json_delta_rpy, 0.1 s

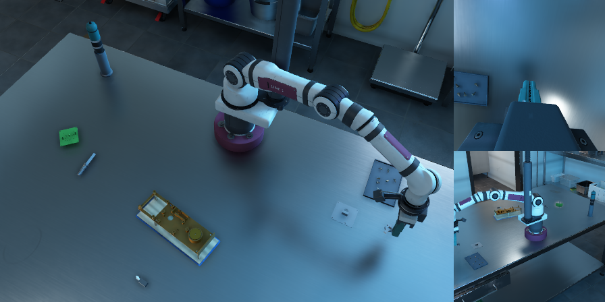R 166 557 62, 2 7 -100, 100 8 3, 2. Camera 804 348 1128, -52 -25 -82, -44 90 0

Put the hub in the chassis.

{"arm": {"position": {"x": 11.6, "y": -7.1, "z": 11.3}, "rotation": {"roll": 0.1, "pitch": 0.0, "yaw": -1.3}, "grip": 0.00}}
